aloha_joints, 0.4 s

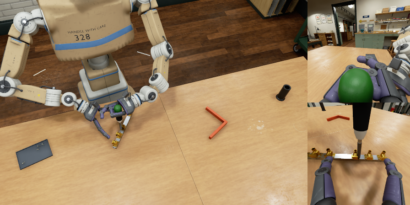R joints 48 40 -77 106 -8 -25 150, 472 -59 50, 58 66 -47, 75 -66 0, 126, tips 0 -75 146, 0 74 147. L joints 52 5 -44 58 -43 22 120, 509 -105 183, 17 -98 0, -98 -17 1, 0, tips 0 4 140, 0 19 67. Torso joints 432. Base. Camera 1150 -151 1131, -54 24 -81, 40 92 1
[0.914, 0.086, -0.777, 1.016, -0.743, 0.377, 2.091, 0.00, 0.000, 0.004, 0.140, 0.000, 0.019, 0.067, 0.830, 0.695, -1.350, 1.855, -0.146, -0.428, 2.612, 1.00, 0.000, -0.075, 0.146, 0.000, 0.074, 0.147, 0.432, 0.000, 0.000, 0.000]

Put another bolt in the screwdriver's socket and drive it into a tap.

[0.912, 0.084, -0.781, 0.999, -0.741, 0.388, 2.084, 0.00, 0.000, -0.003, 0.138, -0.003, -0.010, 0.020, 0.831, 0.695, -1.350, 1.854, -0.148, -0.427, 2.614, 1.00, 0.000, -0.075, 0.146, 0.000, 0.074, 0.147, 0.432, 0.000, 0.000, 0.000]
